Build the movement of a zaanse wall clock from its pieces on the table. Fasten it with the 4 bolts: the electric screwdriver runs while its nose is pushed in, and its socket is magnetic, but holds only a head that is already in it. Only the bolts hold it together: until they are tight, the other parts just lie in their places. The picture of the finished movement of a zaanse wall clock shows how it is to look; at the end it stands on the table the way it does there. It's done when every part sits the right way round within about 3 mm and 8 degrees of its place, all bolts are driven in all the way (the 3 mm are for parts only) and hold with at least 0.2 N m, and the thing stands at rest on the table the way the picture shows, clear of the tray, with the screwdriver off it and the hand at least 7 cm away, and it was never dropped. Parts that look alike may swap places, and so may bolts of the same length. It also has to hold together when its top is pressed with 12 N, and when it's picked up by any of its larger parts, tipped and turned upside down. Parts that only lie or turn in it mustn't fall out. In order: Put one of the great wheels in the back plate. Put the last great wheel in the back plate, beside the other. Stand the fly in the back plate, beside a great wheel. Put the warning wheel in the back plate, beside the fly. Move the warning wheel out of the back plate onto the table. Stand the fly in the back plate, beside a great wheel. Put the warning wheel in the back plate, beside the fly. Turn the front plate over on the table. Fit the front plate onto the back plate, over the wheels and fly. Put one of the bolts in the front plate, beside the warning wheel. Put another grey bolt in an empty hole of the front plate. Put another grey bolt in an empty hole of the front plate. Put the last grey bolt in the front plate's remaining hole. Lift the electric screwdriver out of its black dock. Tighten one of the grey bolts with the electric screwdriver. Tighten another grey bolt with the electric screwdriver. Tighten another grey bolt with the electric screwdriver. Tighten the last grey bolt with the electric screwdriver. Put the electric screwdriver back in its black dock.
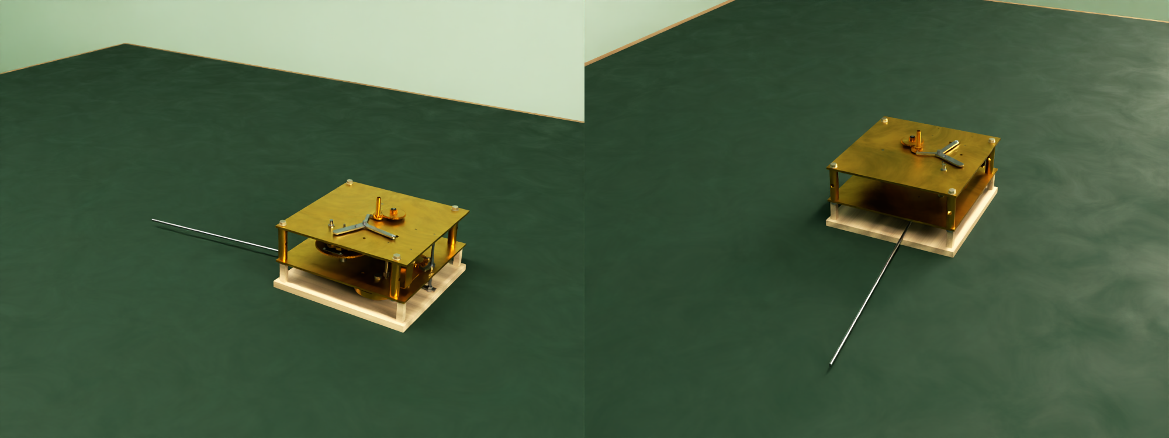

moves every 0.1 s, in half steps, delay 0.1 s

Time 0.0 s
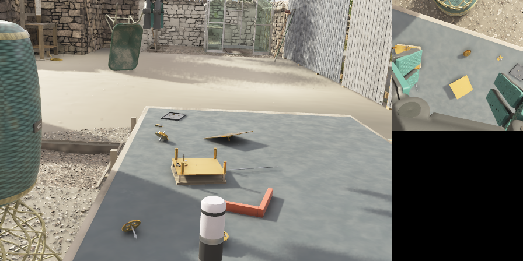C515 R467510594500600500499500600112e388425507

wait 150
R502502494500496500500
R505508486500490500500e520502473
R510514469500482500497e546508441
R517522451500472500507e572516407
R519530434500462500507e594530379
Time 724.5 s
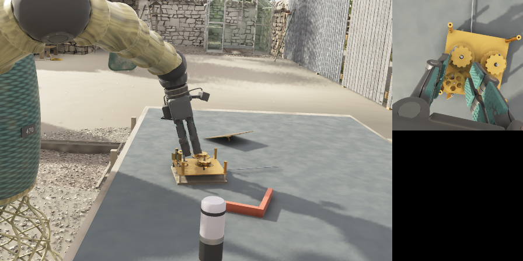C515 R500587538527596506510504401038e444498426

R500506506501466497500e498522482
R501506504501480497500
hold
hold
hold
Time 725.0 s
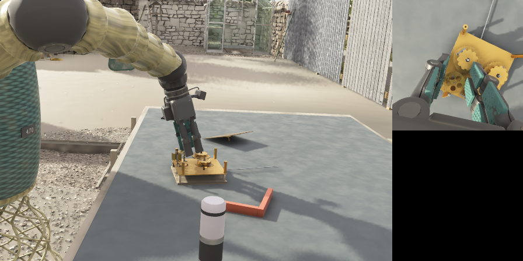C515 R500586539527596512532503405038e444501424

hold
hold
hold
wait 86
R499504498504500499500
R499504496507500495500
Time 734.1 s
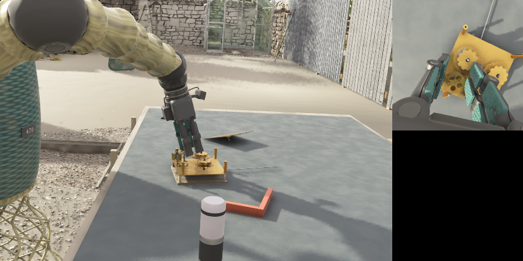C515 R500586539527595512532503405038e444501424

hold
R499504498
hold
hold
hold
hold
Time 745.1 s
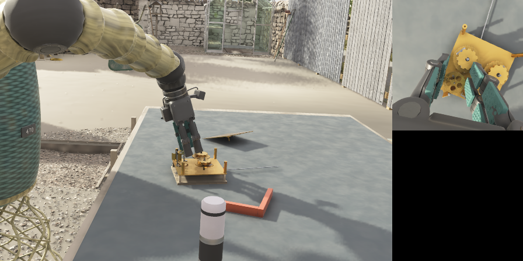C515 R499586539528595514531505405038e443501422

hold
hold
R500498500
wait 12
R500498500
R500496500500500500504
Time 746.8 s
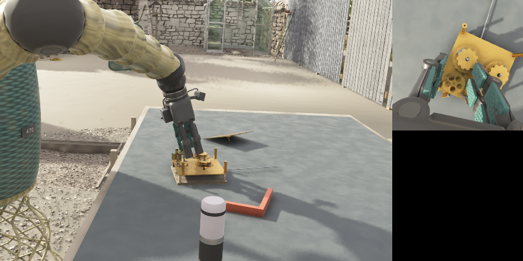C515 R499587539528595514531505405045e443502422

R500492500
R498488501500500500503
R498484501e497498497
R496480499499500503509
R489482493
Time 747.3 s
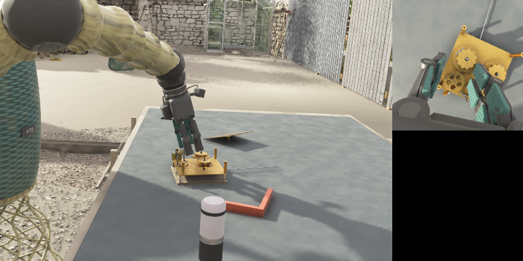C515 R499584539528595514532505405049e442501421

R480486490497500503509
R465494485494502508500
R455504482491502511506e491494493
R455510480491500511500
R457510479493500509500
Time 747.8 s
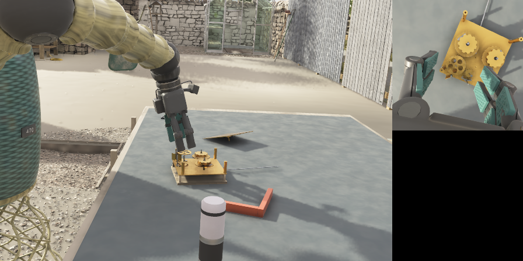C515 R492582535523597510530503405078e439498420

R467508484494500508503
R477506489496500506500
R487504494497500503500
hold
hold
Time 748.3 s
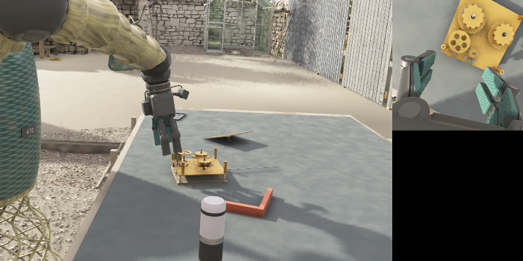C515 R484584531517598506530500405080e437497418

hold
hold
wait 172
R500496500
R500492500
R500486500e499498498
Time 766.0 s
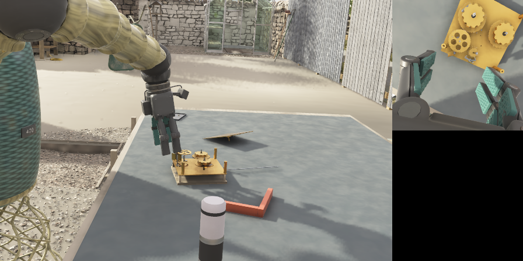C515 R484584531517598505530500405080e437496418

R500480500
R500480500
R500484500
R501488502
hold
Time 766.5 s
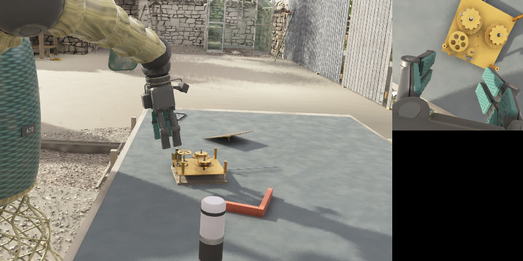C515 R484579531517598506530500405080e436495418

hold
hold
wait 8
B500500503
R501500510 B500500512
R503500527500496500500e516504522 B500500526
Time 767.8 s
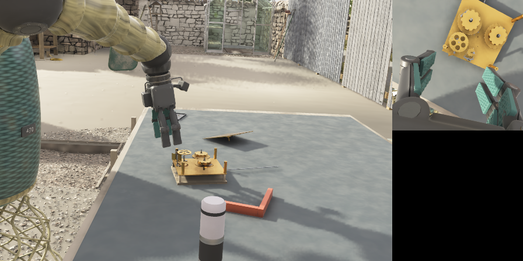C515 R484579532517598506531500405080e436494418

R503500547498490501500 B500500540
R502500556498488501500 B500500551
R500500556500490500500e526500543 B500500560
R496500548500492500500 B500500568
R494500538500492500500 B500500572
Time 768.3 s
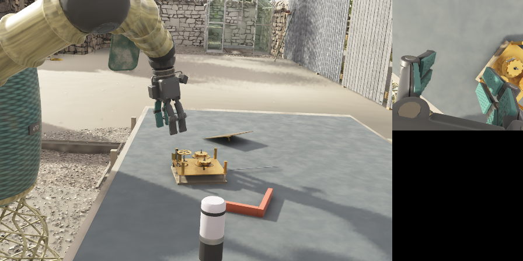C515 R484579567515599509552500415080e461494446

R493498527 B500500571
B500500568
R500500496 B500500563
R507500484502502500500e501508480 B500500555
R513500473502504500500 B500500543
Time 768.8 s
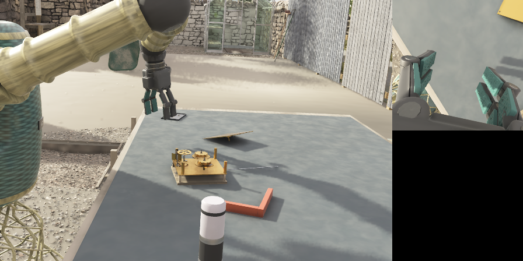C515 R472579609511599512575500434080e484494486

R517500462500508500500 B500500529
R522498453500510500500e496502451 B500500515
R524498447500512500500
R522500451500510500500
R514498468500508500500
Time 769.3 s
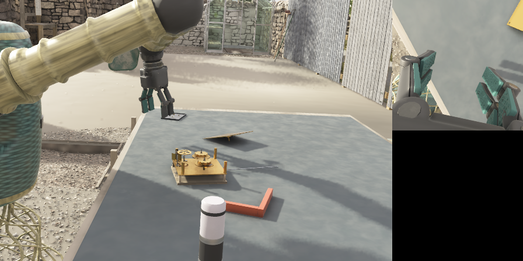C515 R471579609511598513576500435080e489494486

R507500485e501504484
R503500494
hold
hold
hold
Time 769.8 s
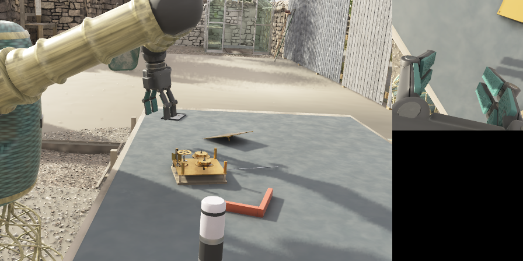C515 R473579605511599513574500433080e489495483

hold
hold
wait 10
R502500500500504500500
R508500502502510502500
R516500501505520507503
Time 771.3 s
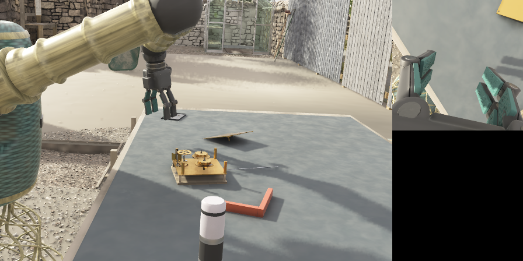C515 R473579606511599513572500431080e489495483

R524500501506532509500
R535498501508542512495e503510486
R540498502510552514500
R545500500509558518494e503512482
R545498500507560518500
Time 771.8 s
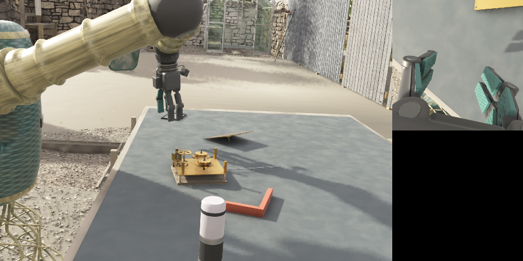C515 R483578606505598517535514407076e489497479

R545500500507560518500e501510486
R545500500506558520500
R545500500506558520497
R545498500504558519500e502508490
R544498502502558521500
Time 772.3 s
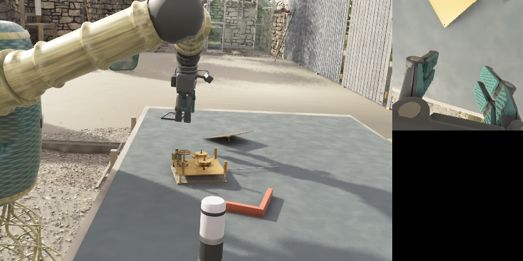C515 R495578606498598521481520404073e489498476

R547500501502558521500
R544500502502558521497e503506496
R545498500502558523507
R547498501500556522500
R544498502497556524500
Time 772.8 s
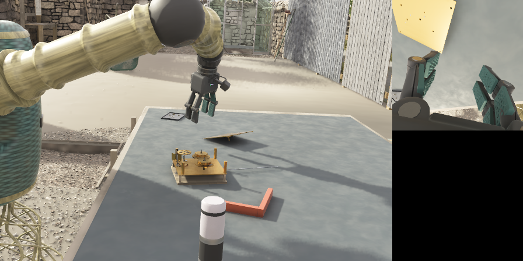C515 R508578606490596526429512430070e490501475

R542500502497556524500e503506505
R545500500497556524500
R547500499497556526496
R544498502495556526500e504504511
R544500504493556525497
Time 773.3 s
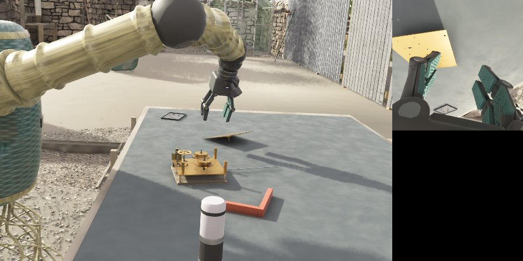C515 R520578606482593531403489477065e491501477

R544500502493556527500
R543500500493554527500
R543498500491554527500e503506515
R545500500490554529497
R545500500490554529507
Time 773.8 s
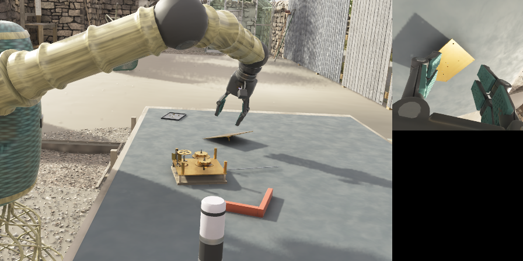C515 R534578607474590535415461535061e492503483

R542500502491550527500
R536500501489544524500
R531500500492534521500
R520500502495524513500
R510500500497514507500
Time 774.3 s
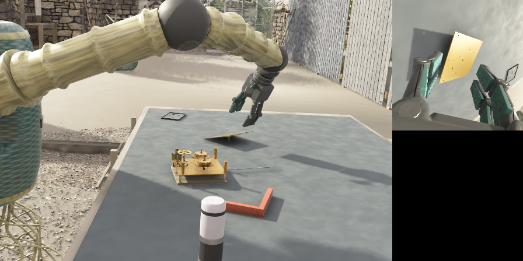C515 R543578607469587539442450565061e493503488

R504498501
Re502506498
hold
hold
hold
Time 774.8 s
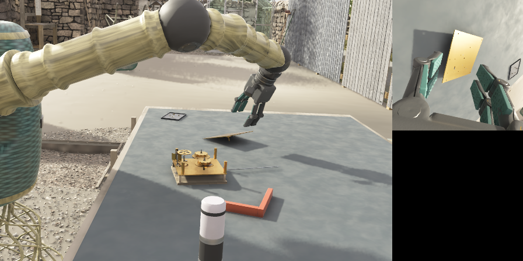C515 R544578607469587539446450568061e493504488

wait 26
R500500500500500500492
R500508498505500505500
R503516496514498513475
R507530493524496521500
R507544493534496527491
